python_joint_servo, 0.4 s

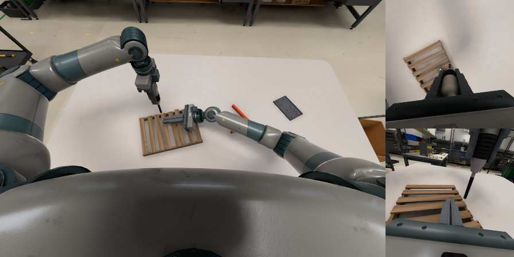R joints 31 23 -69 96 -92 30 -56, 462 156 46, 2 94 -35, 100 -3 0, 2. L joints 65 41 -71 119 -106 101 -17, 512 185 177, 1 0 -100, 100 -3 1, 36. Torso joints 768. Base. Camera 116 2 710, 42 1 -91, 2 -100 0
right.servo_j([0.539, 0.401, -1.210, 1.677, -1.607, 0.520, -0.986])
right.gripper.move(0.002)
left.servo_j([1.127, 0.709, -1.240, 2.085, -1.856, 1.758, -0.305])
left.gripper.move(0.036)
torso.move(0.768)
base.move(0.000, 0.000, 0.000)

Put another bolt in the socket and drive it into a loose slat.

right.servo_j([0.546, 0.372, -1.157, 1.629, -1.480, 0.548, -1.100])
right.gripper.move(0.004)
left.servo_j([1.350, 0.723, -1.289, 2.049, -1.662, 1.765, -0.306])
left.gripper.move(0.000)
